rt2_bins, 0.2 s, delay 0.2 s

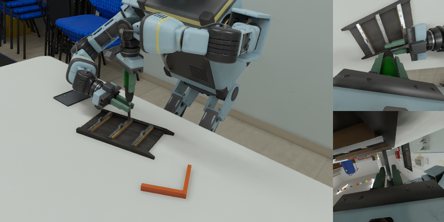R 448 27 836, -20 96 -21, -98 -20 0, 19. L 452 30 921, -1 0 -100, -33 -94 1, 31. Base. Camera 1242 784 1461, -70 -51 -50, -63 77 8

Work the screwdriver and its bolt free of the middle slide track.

0 128 128 128 127 128 101 210 128 128 128 128 128 128 255 128 128 128
